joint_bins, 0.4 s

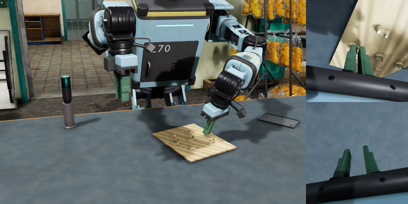R joints 109 21 -47 40 53 -108 -95, 681 -321 238, 1 0 -100, 96 27 1, 26. L joints 102 7 -93 56 100 -81 -103, 539 13 32, -29 -18 -94, 51 -86 1, 6. Torso joints 410. Base. Camera 1534 -445 513, -92 23 -32, 24 97 0

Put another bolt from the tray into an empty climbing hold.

128 128 128 128 128 128 128 61 127 127 128 126 127 129 127 12 128 128 128 128
